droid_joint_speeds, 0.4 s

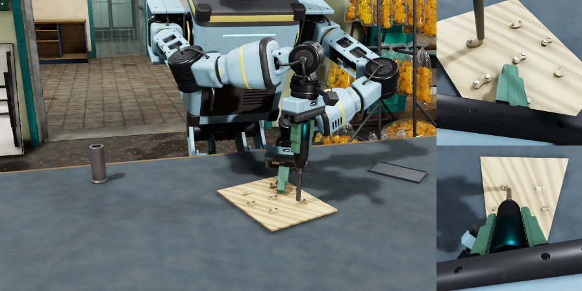R joints 103 1 -68 59 67 -101 23, 591 -4 162, 0 0 -100, 50 -86 0, 35. L joints 96 21 -112 105 0 -56 -85, 520 -21 22, 72 -41 -56, -50 -87 0, 0. Torso joints 413. Base. Camera 1534 -445 513, -92 23 -32, 24 97 0

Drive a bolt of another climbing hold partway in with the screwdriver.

[0.01, -0.03, 0.00, -0.05, 0.00, 0.01, -0.02, 0.77, 0.00, 0.00, 0.00, 0.00, 0.00, 0.00, 0.00, 1.00, 0.000, 0.000, 0.000, 0.000]
